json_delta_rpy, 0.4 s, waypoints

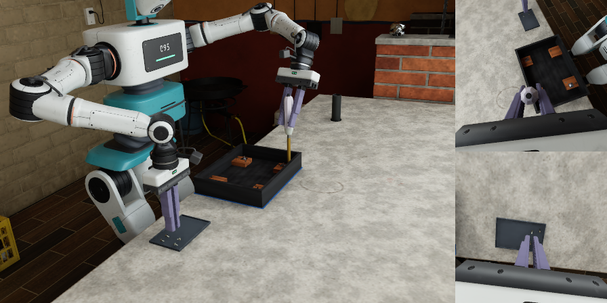R 414 -383 47, 0 0 -100, -1 -100 0, 9. L 534 79 189, -9 -42 -90, -98 21 0, 28. Base. Camera 1050 -1151 637, -48 80 -38, 87 49 -5

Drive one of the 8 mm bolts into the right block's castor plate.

{"right": {"position": {"x": -0.4, "y": -0.2, "z": -0.1}, "grip": 0.08}, "left": {"position": {"x": 0.1, "y": 0.0, "z": -5.4}, "rotation": {"roll": -0.1, "pitch": -0.1, "yaw": -0.1}, "grip": 0.00}, "base": {"forward": 0.0, "left": -0.1, "turn_left": 0.0}}
